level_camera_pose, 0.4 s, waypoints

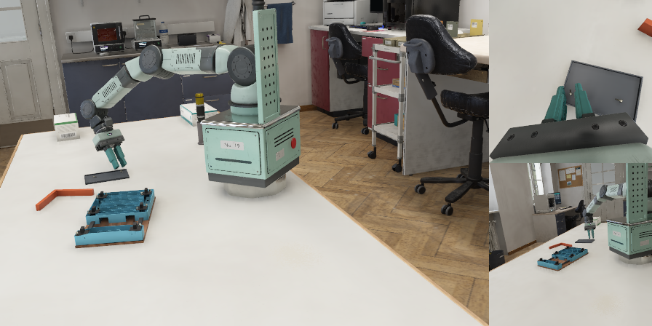R -477 552 1839, 39 82 -42, -73 0 -69, 20. Camera 1347, -2 30 95, 100 6 0
R381638710539582458427500431020

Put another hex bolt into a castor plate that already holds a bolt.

R381639709539582459427500431011
